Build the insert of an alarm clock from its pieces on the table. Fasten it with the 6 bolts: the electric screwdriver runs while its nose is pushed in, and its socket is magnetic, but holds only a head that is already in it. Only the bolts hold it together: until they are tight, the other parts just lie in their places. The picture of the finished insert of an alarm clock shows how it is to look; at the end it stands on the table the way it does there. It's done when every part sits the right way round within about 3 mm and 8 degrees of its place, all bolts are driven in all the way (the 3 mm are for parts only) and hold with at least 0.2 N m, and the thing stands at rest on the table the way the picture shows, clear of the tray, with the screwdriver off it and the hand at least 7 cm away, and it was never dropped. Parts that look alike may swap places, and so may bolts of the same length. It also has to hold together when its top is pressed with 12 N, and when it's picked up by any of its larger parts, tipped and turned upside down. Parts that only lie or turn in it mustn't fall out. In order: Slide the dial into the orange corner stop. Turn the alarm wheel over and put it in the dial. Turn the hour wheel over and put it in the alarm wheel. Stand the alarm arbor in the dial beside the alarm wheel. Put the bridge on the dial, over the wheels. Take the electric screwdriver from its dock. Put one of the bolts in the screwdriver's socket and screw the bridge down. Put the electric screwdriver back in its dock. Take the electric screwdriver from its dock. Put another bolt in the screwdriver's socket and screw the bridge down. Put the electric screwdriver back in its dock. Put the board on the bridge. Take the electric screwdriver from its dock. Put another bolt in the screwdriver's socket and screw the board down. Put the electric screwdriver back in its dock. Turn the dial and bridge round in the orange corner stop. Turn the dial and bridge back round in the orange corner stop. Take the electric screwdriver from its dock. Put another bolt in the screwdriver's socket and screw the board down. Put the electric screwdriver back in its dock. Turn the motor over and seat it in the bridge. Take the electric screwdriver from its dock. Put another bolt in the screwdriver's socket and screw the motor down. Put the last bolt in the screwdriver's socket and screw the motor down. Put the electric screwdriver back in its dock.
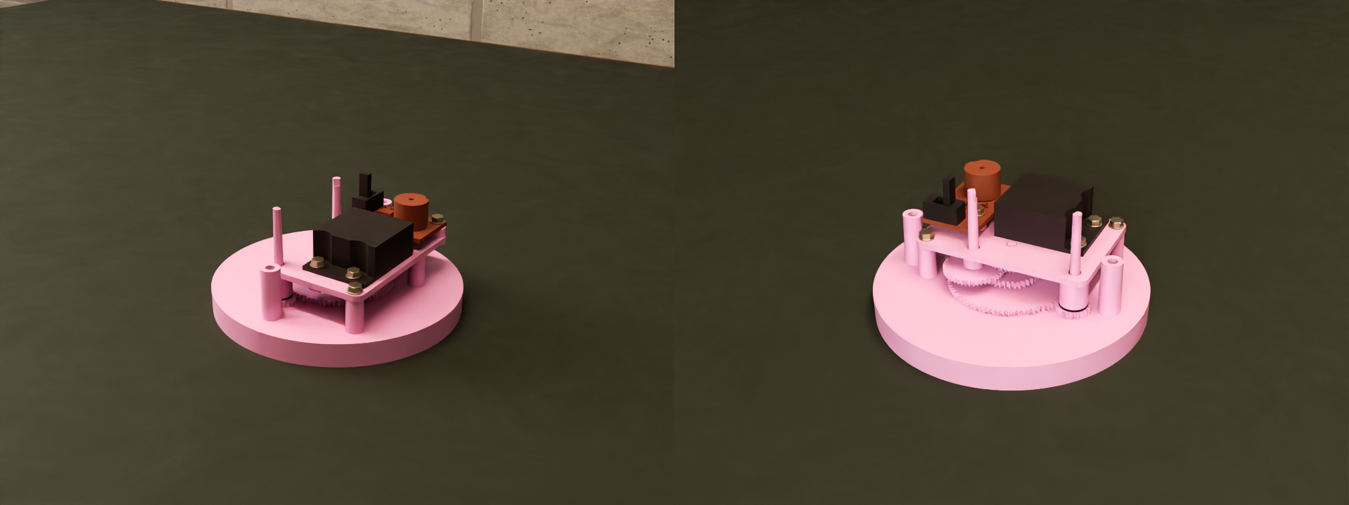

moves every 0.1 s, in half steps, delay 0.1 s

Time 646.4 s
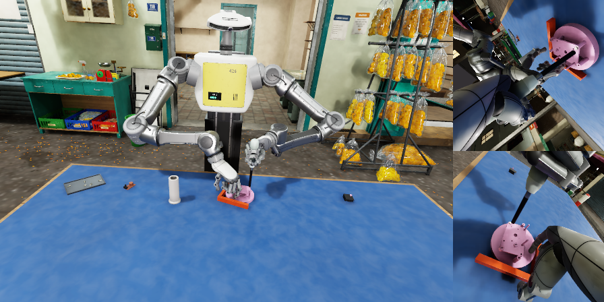C526 R505648466491599506584511447043t512510631i516591632m507547580r489543571e406599507 L531609462496511401599486495000t519449633i517436634m507459578r490464572e634596550

R498480503i500511500 Lt500497499
R499474504i500500501e501478484 L498496503t500497499
R498480506i501490500 L497496505t500497499
Ri500487500 Lt500497499
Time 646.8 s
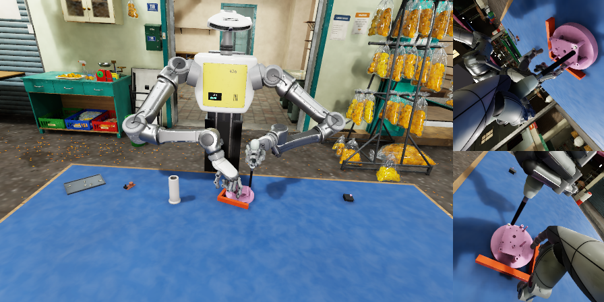C526 R505645466489599508584514447050t512510631i516605633m507547580r489543571e406596504 L531610461496512401599486495000t519449633i517436634m507459578r490464572e635596550

Lt500497499
Ri500496500 Lt500497499
Lt500497499
Lt500497499
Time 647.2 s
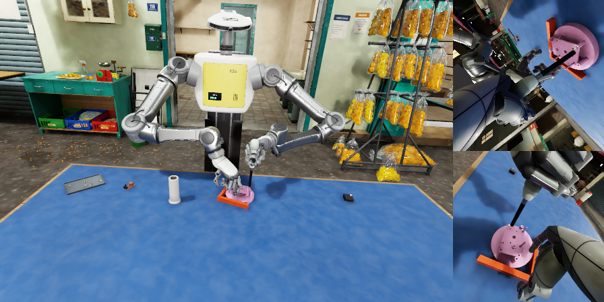C526 R505644467488599508584514447044t512510631i516592633m507547580r489543571e406595504 L531610462496512401599486495000t519449633i517436634m507459578r490464572e635596550

Lt500497499
Lt500497499
Lt500497499
Lt500497499
Lt500497499
Lt500497499
Lt500497499
Lt500497499
Lt500497499
Lt500497499
Lt500497499
Lt500497499
Lt500497499
Lt500497499
Lt500497499
Lt500497499
Lt500497499
Lt500497499
Lt500497499
Lt500497499
Lt500497499
Lt500497499
Lt500497499
Lt500497499
Lt500497499
Lt500497499
Lt500497499
Lt500497499
Lt500497499
Lt500497499
Lt500497499
Lt500497499
Lt500497499
Lt500497499
Lt500497499
Lt500497499
Lt500497499
Lt500497499
Lt500497499
Lt500497499
Lt500497499
Lt500497499
Lt500497499
Lt500497499
Lt500497499
Lt500497499
Lt500497499
Lt500497499
Lt500497499
Lt500497499
Lt500497499
Lt500497499
Lt500497499
Lt500497499
Lt500497499
Lt500497499
Lt500497499
Lt500497499
Lt500497499
Lt500497499
Lt500497499
Lt500497499
Lt500497499
Lt500497499
Lt500497499
Lt500497499
Lt500497499
Lt500497499
Lt500497499
Lt500497499
Lt500497499
Lt500497499
Lt500497499
Lt500497499
Lt500497499
Lt500497499
Lt500497499
Lt500497499
Lt500497499
Lt500497499
Lt500497499
Lt500497499
Lt500497499
Lt500497499
Lt500497499
Lt500497499
Lt500497499
Lt500497499
Lt500497499
Lt500497499
Lt500497499
Lt500497499
Lt500497499
Lt500497499
Lt500497499
Lt500497499
Lt500497499
Lt500497499
Lt500497499
Lt500497499
Lt500497499
Lt500497499
Lt500497499
Lt500497499
Lt500497499
Lt500497499
Lt500497499
Lt500497499
Lt500497499
Lt500497499
Lt500497499
Lt500497499
Lt500497499
Lt500497499
Lt500497499
Lt500497499
Lt500497499
Lt500497499
Lt500497499
Lt500497499
Lt500497499
Lt500497499
Lt500497499
Lt500497499
Lt500497499
Lt500497499
Lt500497499
Lt500497499
Lt500497499
Lt500497499
Lt500497499
Lt500497499
Lt500497499
Lt500497499
Lt500497499
Lt500497499
Lt500497499
Lt500497499
Lt500497499
Lt500497499
Lt500497499
Lt500497499
Lt500497499
Lt500497499
Lt500497499
Lt500497499
Lt500497499
Lt500497499
Lt500497499
Lt500497499
Lt500497499
Lt500497499
Lt500497499
Lt500497499
Lt500497499
Lt500497499
Lt500497499
Lt500497499
Lt500497499
Lt500497499
Lt500497499
Lt500497499
Lt500497499
Lt500497499
Lt500497499
Lt500497499
Lt500497499
Lt500497499
Lt500497499
Lt500497499
Lt500497499
Lt500497499
Lt500497499
Lt500497499
Lt500497499
Lt500497499
Lt500497499
Lt500497499
Lt500497499
Lt500497499
Lt500497499
Lt500497499
Lt500497499
Lt500497499
Lt500497499
Lt500497499
Lt500497499
Lt500497499
Lt500497499
Lt500497499
Lt500497499
Lt500497499
Lt500497499
Lt500497499
Lt500497499
Lt500497499
Lt500497499
Lt500497499
Lt500497499
Lt500497499
Lt500497499
Lt500497499
Lt500497499
Lt500497499
Lt500497499
Lt500497499
Lt500497499
Lt500497499
Lt500497499
Lt500497499
Lt500497499
Lt500497499
Lt500497499
Lt500497499
Lt500497499
Lt500497499
Lt500497499
Lt500497499
Lt500497499
Lt500497499
Lt500497499
Lt500497499
Lt500497499
Lt500497499
Lt500497499
Lt500497499
Lt500497499
Lt500497499
Lt500497499
Lt500497499
Lt500497499
Lt500497499
Lt500497499
Lt500497499
Lt500497499
Lt500497499
Lt500497499
Lt500497499
Lt500497499
Lt500497499
Lt500497499
Lt500497499
Lt500497499
Lt500497499
Lt500497499
Lt500497499
Lt500497499
Lt500497499
Lt500497499
Lt500497499
Lt500497499
Lt500497499
Lt500497499
Lt500497499
Lt500497499
Lt500497499
Lt500497499
Lt500497499
Lt500497499
Lt500497499
Lt500497499
Lt500497499
Lt500497499
Lt500497499
Lt500497499
Lt500497499
Lt500497499
Lt500497499
Lt500497499
Lt500497499
Lt500497499
Lt500497499
Lt500497499
Lt500497499
Lt500497499
Lt500497499
Lt500497499
Lt500497499
Lt500497499
Lt500497499
Lt500497499
Lt500497499
Lt500497499
Lt500497499
Lt500497499
Lt500497499
Lt500497499
Lt500497499
Lt500497499
Lt500497499
Lt500497499
Lt500497499
Lt500497499
Lt500497499
Lt500497499
Lt500497499
Lt500497499
Lt500497499
Lt500497499
Lt500497499
Lt500497499
Lt500497499
Lt500497499
Lt500497499
Lt500497499
Lt500497499
Lt500497499
Lt500497499
Lt500497499
Lt500497499
Rt499498502i500502502 L499496502t500497499
R499494502t499495503i500505503 L498490503t500497499
R499486502t499494502i500506502 L496480502t500497499
R500476503t499496501 L494466498t500497499
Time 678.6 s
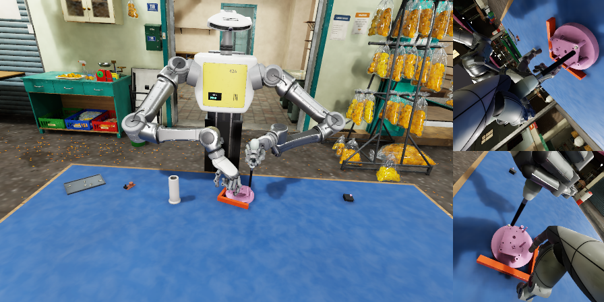C526 R505643467488599508584514447047t512507633i516595634m507547580r489543571e406595504 L531609462496512401599486495000t519449633i517436634m507459578r490464572e635595549

R498470503t501505497i500495497 L485456490t500497499
R484466501500502500500t502510493i500490494 L472450473t500497499
R466466500501502498500t503511491i500488491 L459446457t500497499
R444462500502504497500t502510491i500490491 L447446443503500500500t500497499
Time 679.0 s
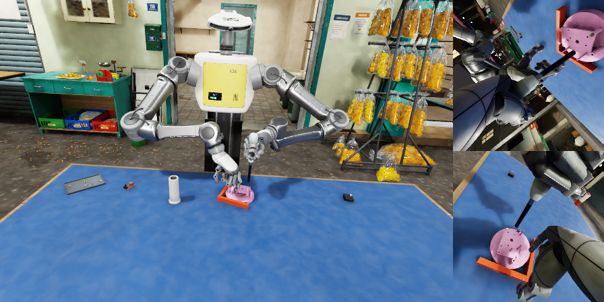C526 R504638467488599508583514446043t512510631i516592632m507547580r489543571e405593503 L528601458496511401599486495000t519449633i517436634m507459578r490464572e634590541

R425458499502506497500t502510495i501490495 L437446436t500497499
R415454499503506495500t502509498i501490498 L431446435t500497499
R410452500505504496500i501490499 L433448436503498500500t500497499
R406452502505504496500i501490500 L438448439t500497499
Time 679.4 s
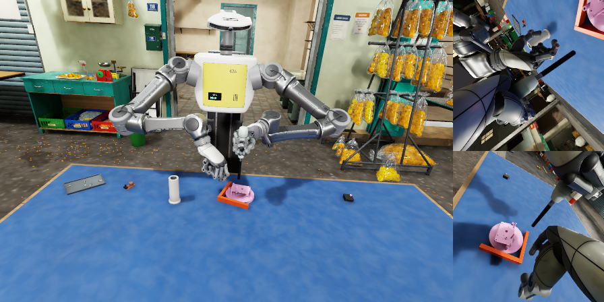C526 R490629466492599510582512444024t515523623i517578624m507547580r489543571e391587507 L515590444497512401599486495000t519449633i517436634m507459578r490464571e625584520

R402458504503506495500t500503500i501490500 L441448442t500497499e443454424
R399474505503506495500t500504499i501490500 L438450449t500497499
R396488505505506496500t501506500i501495500 L432450465t500497499
R394500504505506496500t501508500i500496500 L423456488503500500500t500497499
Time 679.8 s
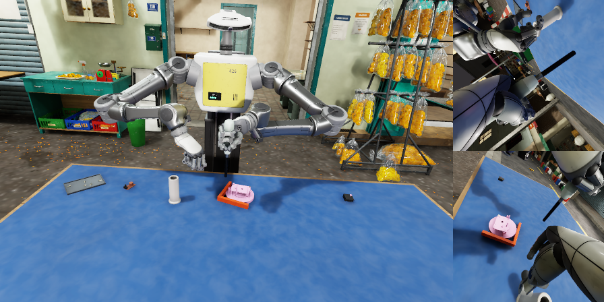C526 R469621466496599512580511441013t516527622i518566624m507547580r489543571e373578517 L502580431498512401599485496000t519449633i517436634m507459578r490464571e612576503

R394504504503508495500t501510500i500498500 L420462510t500497499
R393504506503508495500t500501499i500497499 L416466529t500497499
R397504508502506497500t500506498i501492497m500500499r500500499 L414470540503500500500t500497499
R398506507502506497500t501511496i503486493m500500497r500500497 L415478538t500497499
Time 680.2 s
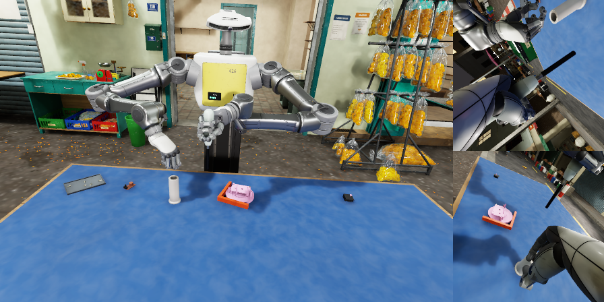C526 R446622467500599515577509437003t517536622i519562624m507547580r489543571e358569532 L485572431498513401599485496000t519449633i517436634m507459578r490464571e597572492

R398506507503506495500t502518493i504483490m500500496 L421494533504498501500t500497499e417500472
R399504505505506496500t501514495i502489493r500500497 L431522525t500497499
R399502505505508496500t499498502i498509504m499500502r500500503 L439546521t500497499
R398498507503508495500 L443564521t500497499
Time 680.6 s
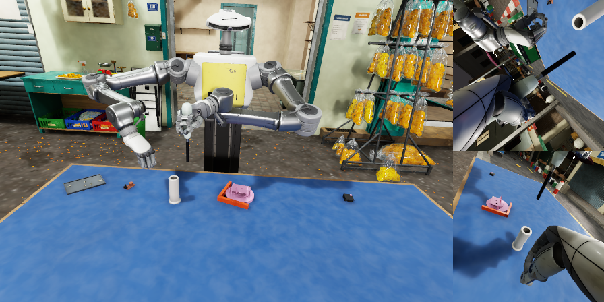C526 R423623468504598517575508434000t519542619i521553619m507547576r489543568e350560546 L467572438499515401599485497000t519449633i517436634m507459578r490464571e579573486

R397498508502506497500i498508504m500500504 L450568523t500497499
R397502508502506497500i499503501 L459558520t500497499
R398506507503506495500 L471542517503500500500t500497499e468524507
R398504507505506496500 L486522510t500497499
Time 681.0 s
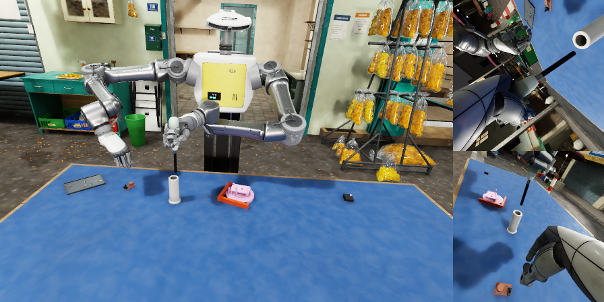C526 R400624469509598518571507430000t518540622i519562624m507547580r489543571e346552556 L455586441499515401599485497000t519449633i517436634m507459578r490464571e568584489

R402500504505506496500 L497508505t500497499
R401500502502506497500e499496504 Lt500497499
R398508502502506497500 Lt500497499
R398522502504508498500 Lt500497499
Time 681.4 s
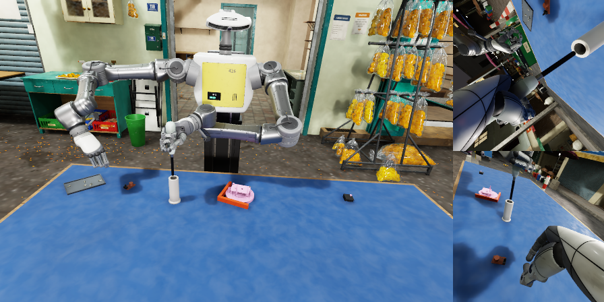C526 R378625470514597520568506427000t518540622i519562624m507547580r489543571e344549560 L453589442499516401599484497000t519449633i517436634m507459578r490464571e566585489

R403538503505506496500 Lt500497499
R407542501504506498500 Lt500497499
R410546500504506498500 Lt500497499
R411546501504506498500 Lt500497499
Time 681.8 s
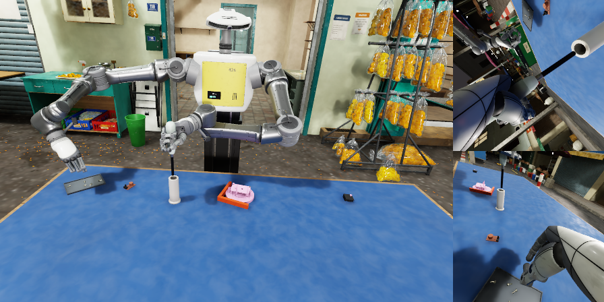C526 R356632470518596522564505424000t518540622i519562624m507547580r489543571e346556558 L453589442499516401599484497000t519449633i517436634m507459578r490464571e566585490

R416544502501504498500 Lt500497499
R432538503503504500500 Lt500497499
R452528503 Lt500497499
R476512503 Lt500497499
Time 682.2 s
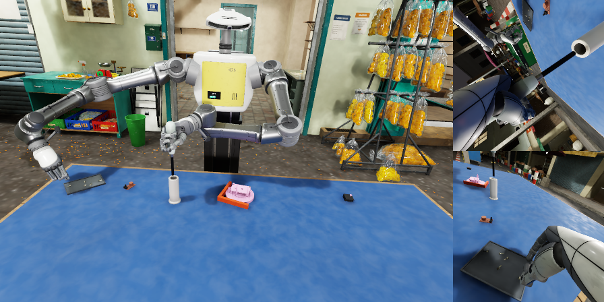C526 R338642470523595523562504421000t518540622i519562624m507547580r489543571e350566548 L453589442499516401599484497000t519449633i517436634m507459578r490464571e566585490

R494500501500500503500 Lt500497499
L502496504t500497499
Lt500497499
R503498502 Lt500497499
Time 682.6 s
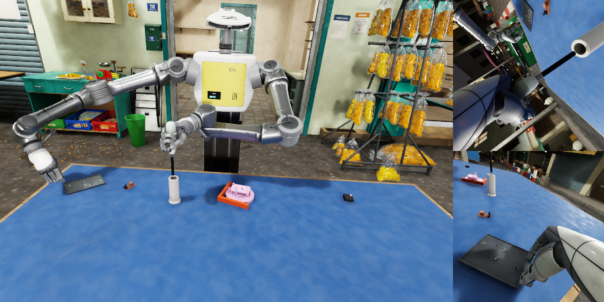C526 R334644470522595523561505421000t518540622i519562624m507547580r489543571e352568544 L453589442499516401599485497000t519449633i517436634m507459578r490464571e566585490

Lt500497499
Lt500497499
Lt500497499
Lt500497499
Lt500497499
Lt500497499
Lt500497499
Lt500497499
Lt500497499
Lt500497499
Lt500497499
Lt500497499
Lt500497499
Lt500497499
Lt500497499
L503500502t500497499
L505506503t500497499
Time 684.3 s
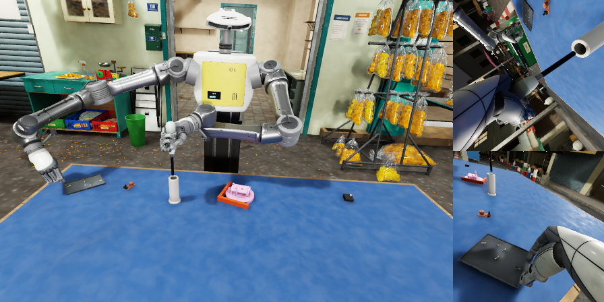C526 R334644470522595523561505421000t518540622i519562624m507547580r489543571e352568544 L453589442499516401599484497000t519449633i517436634m507459578r490464571e566585490

L505512503t500497499
L505516503t500497499
L503518502503500500500t500497499
L502516504t500497499
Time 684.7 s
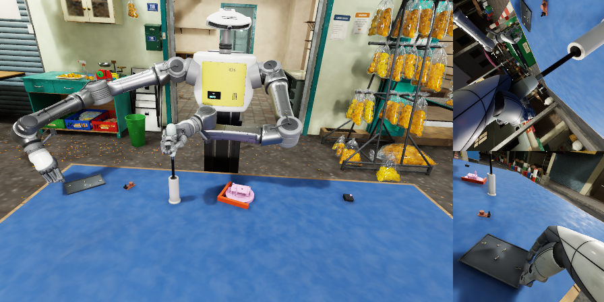C526 R334644470522595523561505421000t518540622i519562624m507547580r489543571e352568544 L454592442499516401599484497000t519449633i517436634m507459578r490464571e566587491

L500512503502500501500t500497499
L500506503t500497499
Lt500497499
L502498504t500497499
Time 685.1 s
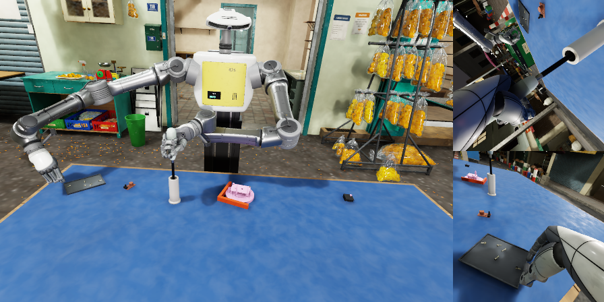C526 R334644470522595523561505421000t518540622i519562624m507547580r489543571e352568544 L453595443499517401599485497000t519449633i517436634m507459578r490464571e566589492

Lt500497499
Lt500497499
Lt500497499
Lt500497499
Lt500497499
L503498502t500497499
L502506501t500497499
L502518501t500497499
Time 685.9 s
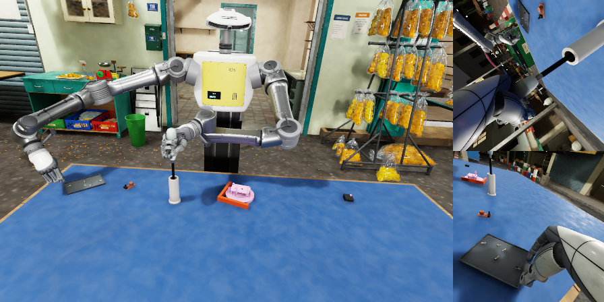C526 R334644470522595523561505421000t518540622i519562624m507547580r489543571e352568544 L453596443499517401599485497000t519449633i517436634m507459578r490464571e566589492

L504534501t500497499
L504548501t500497499
L507558500t500497499
L509560501t500497499e503528519
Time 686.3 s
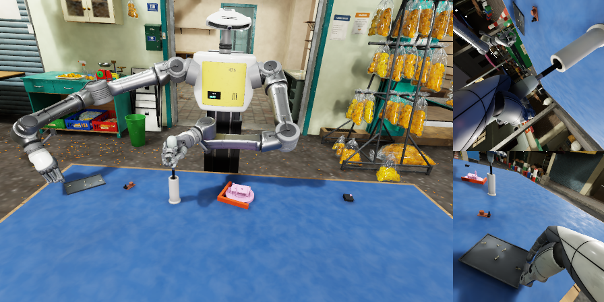C526 R334644470522595523561505421000t518540622i519562624m507547580r489543571e352568544 L454605442499517401599485497000t519449633i517436634m507459578r490464571e566594495

L506550502t500497499
L500538503t500497499
L499526504t500497499
L500514503t500497499
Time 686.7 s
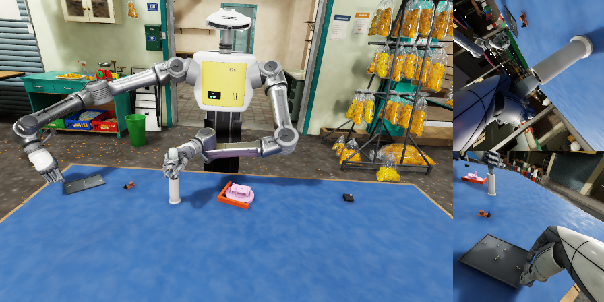C526 R334644470522595523561505421000t518540622i519562624m507547580r489543571e352568544 L454615442500517401599485497000t519449633i517436634m507459578r490464571e567600499

Lt500497499
Lt500497499
Lt500497499
Lt500497499
Lt500497499
Lt500497499
Lt500497499
Lt500497499
L500500503t500497499
L500502503t500497499
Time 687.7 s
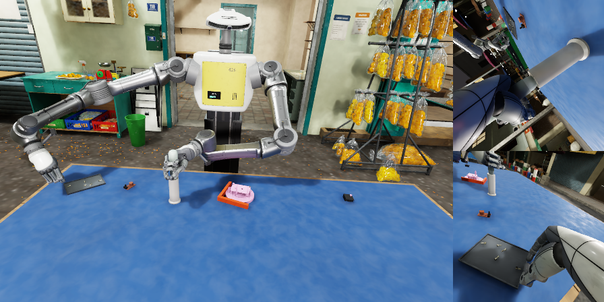C526 R334644470522595523561505421000t518540622i519562624m507547580r489543571e352568544 L454617442500517401599485497000t519449633i517436634m507459578r490464571e567601500

L500502503t500497499
L500502503t500497499
L500504503t500497499
L502504501t500497499
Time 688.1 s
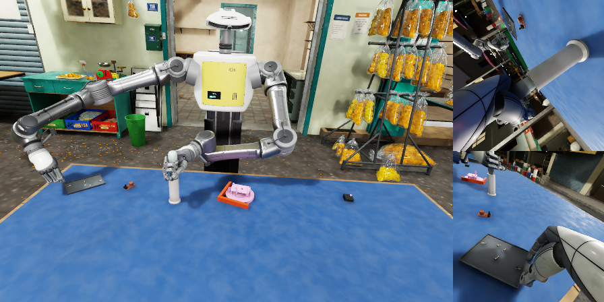C526 R334644470522595523561505421000t518540622i519562624m507547580r489543571e352568544 L454618442499517401599485497000t519449633i517436634m507459578r490464571e566602500

L502504501t500497499
L502506501t500497499
L502498501t500497499
Lt500497499
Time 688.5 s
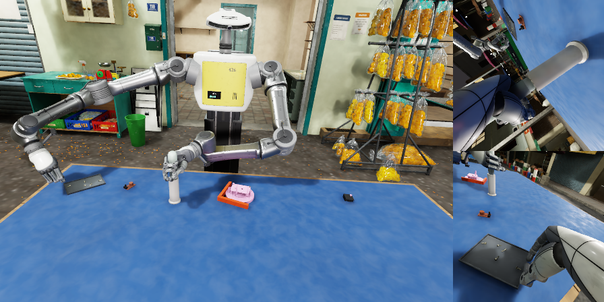C526 R334644470522595523561505421000t518540622i519562624m507547580r489543571e352568544 L453618442499518402599485497000t519449633i517436634m507459578r490464571e566602500

Lt500497499
L503498502t500497499
Lt500497499
Lt500497499
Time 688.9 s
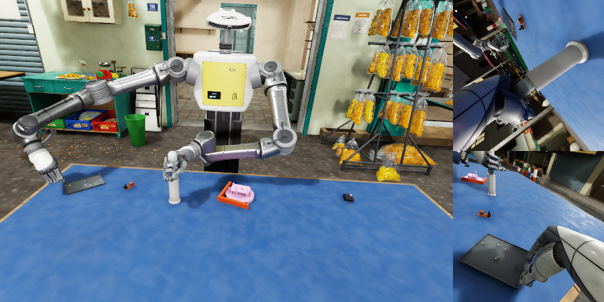C526 R334644470522595523561505421000t518540622i519562624m507547580r489543571e352568544 L453618442499517402599485497000t519449633i517436634m507459578r490464571e566602500

Lt500497499
Lt500497499
Lt500497499
Lt500497499
Lt500497499
Lt500497499
Lt500497499
Lt500497499
Lt499500500i500499501m500499499
Lt496516503i500485504m499497514r500499502
Lt494534505i502469504m498481540r499493530
Lt493543502i504465501m498449554r496462556
Lt493543498i505474499m499441541r495431554
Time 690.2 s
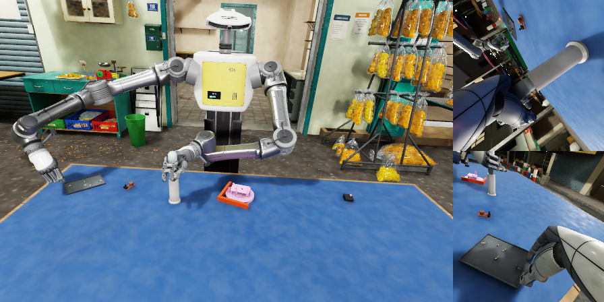C526 R334644470522595523561505421000t518540622i519562624m507547580r489543571e352568544 L453618442499517402599485497010t516464637i517420638m506457595r490464579e566602500

Lt495531495i506481497m502446517r498437530
Lr502459504
Lr503484498
Lr502492498
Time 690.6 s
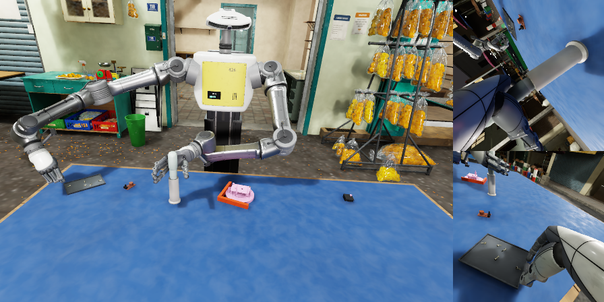C526 R334644470522595523561505421000t518540622i519562624m507547580r489543571e352568544 L453618442499517401599485497102t509508634i524390636m506391636r487395633e566602500

Li500499500
L504496508
L503494517
L501492533
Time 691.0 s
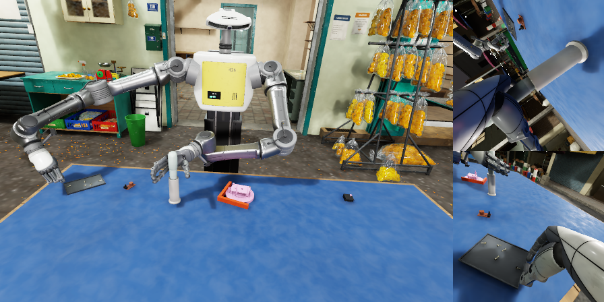C526 R334644470522595523561505421000t518540622i519562624m507547580r489543571e352568544 L454618443499517401599485497104t509510633i525387635m507388636r489387631e566602501

L501492544
L502490553
L503488556
L503488558e494510508
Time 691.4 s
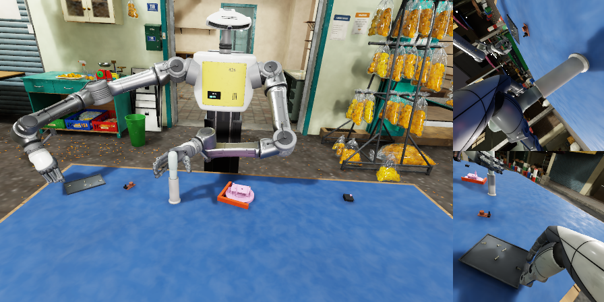C526 R334644470522595523561505421000t518540622i519562624m507547580r489543571e352568544 L454617451499517402599485496104t509510633i525388635m507388636r489387631e567604502

L502488560
L503488558
L504490554
L502492543
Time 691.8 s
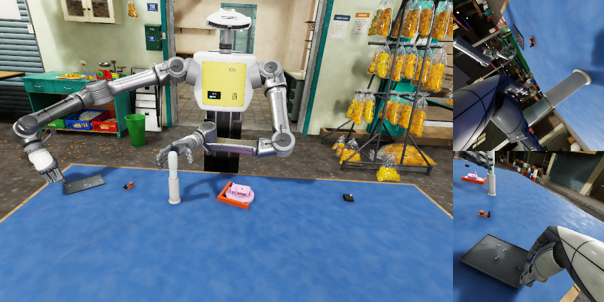C526 R334644470522595523561505421000t518540622i519562624m507547580r489543571e352568544 L454615464499517401599485496104t509510633i525388635m507388636r489387631e566607505

L500494532
L501496520
L503498510
hold
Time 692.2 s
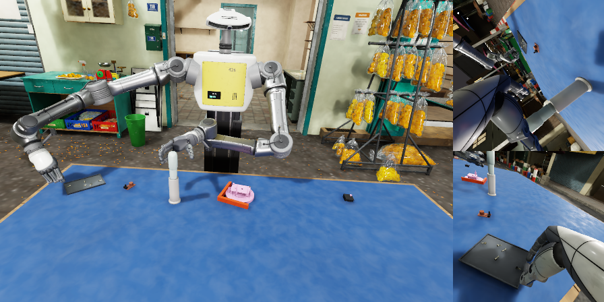C526 R334644470522595523561505421000t518540622i519562624m507547580r489543571e353568544 L454614471499517401599485497104t509510633i525388635m507388636r489387631e565610507

hold
hold
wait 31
Li498500500m499514499r500507501
Li495500500m498543487r499535497
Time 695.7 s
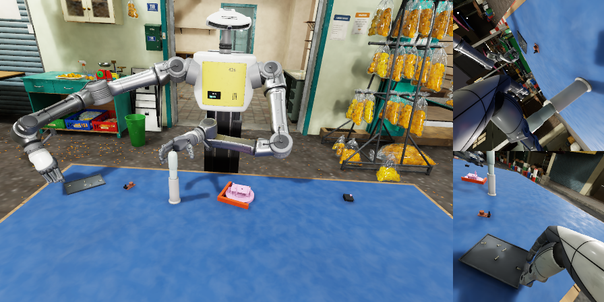C526 R334644470522595523561505421000t518540622i519562624m507547580r489543571e352568544 L454614471499517401599485497104t509510633i525388635m507388636r489387631e565610507

Li493500499m499560461r499565471
Li494500499m501545452r500558448
Lm501521464r500531446
Lr501507472
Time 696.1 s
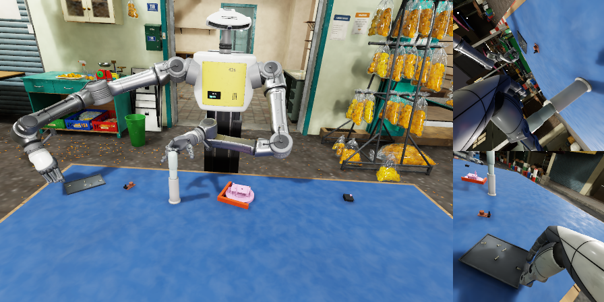C526 R334644470522595523561505421000t518540622i519562624m507547580r489543571e352568544 L454614471499517401599485497075t509510633i517388634m506450593r488455592e565610507

Lm500502493r501501492
Lm501501494r501500496
hold
Lm500500498
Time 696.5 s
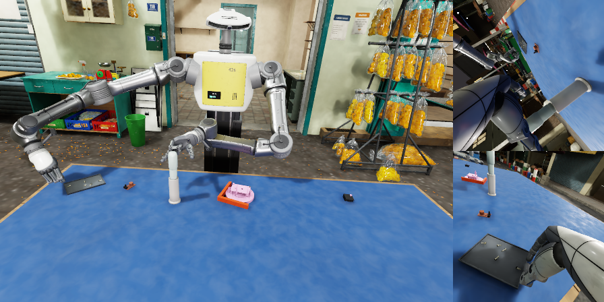C526 R334644470522595523561505421000t518540622i519562624m507547580r489543571e352568544 L454614471499517401599485497074t509510633i517388634m507453581r489457573e565610507

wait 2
L503498502t501496501i500507502
L509500501502496504500t501493501i500511502
L515502503505492506500t502490500i500513501
L524506504512486511500t502490500i500512500e500514514
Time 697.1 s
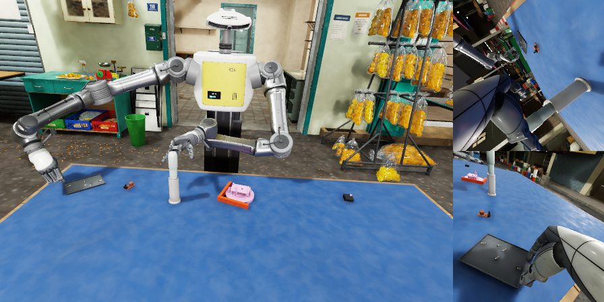C526 R334644470522595523561505421000t518540622i519562624m507547580r489543571e352568544 L455614471500518402599486498067t509506634i517394635m506453580r489457572e565610508

L531508505517480514500t502490500i500510500
L540512506520476517500t502490500i500510500
L543514508520474517500t502489500i500505500
L546512508520474517500t501496500i500504500
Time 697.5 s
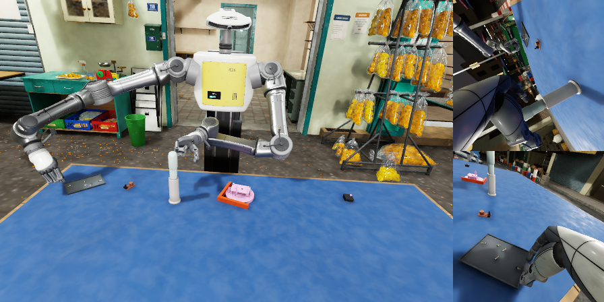C526 R334644470522595523561505421000t518540622i519562624m507547580r489543571e352568544 L461616471511530405599495510047t511494634i517409636m506453580r489457572e567615513

L544510507522474518500t501496500
L544510504522472518500i500503500
L543510501522472518500t500494500i500507500m500500497r500500497
L545510502521474515500t500494500i500507499e501518530
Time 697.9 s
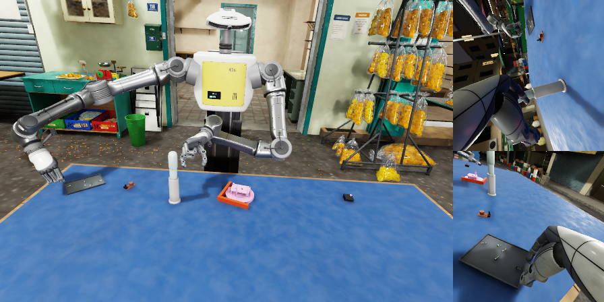C526 R334644470522595523561505421000t518540622i519562624m507547580r489543571e353568544 L471620472523547415596505529038t512487634i517413636m506453580r489457572e568622522

L545512505521474515500t500494500i500506499m500500496r500500497
L545512505522474518500t500502500i500495500m500500502r500500502
L545512505522474518500
L545510505520474517500
